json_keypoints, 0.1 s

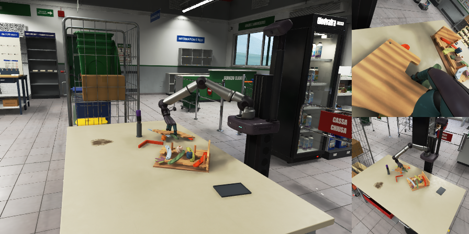R 516 -291 35, 6 -4 -100, -29 96 -6, 80, tips 15 -2 125, 23 100 126, 6 86 125, -10 40 58, -21 40 53. Base. Camera 1202 1401 573, -38 -90 -22, -92 39 3
{"arm": {"points": [509.0, -286.1, 154.6, 530.4, -339.0, 37.9, 501.5, -243.5, 32.0], "thumb": [15.3, -1.9, 124.7], "index": [23.5, 99.8, 126.2], "middle": [5.8, 86.4, 124.9], "ring": [-9.6, 40.5, 58.2], "little": [-21.2, 40.4, 52.8]}, "base": [0.0, 0.0, 0.000]}

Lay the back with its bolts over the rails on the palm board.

{"arm": {"points": [508.7, -287.4, 167.8, 528.1, -332.5, 50.4, 503.6, -251.8, 45.7], "thumb": [16.1, 17.4, 125.7], "index": [23.6, 92.6, 128.0], "middle": [5.5, 75.8, 123.2], "ring": [-9.6, 41.2, 56.6], "little": [-21.1, 40.9, 51.5]}}
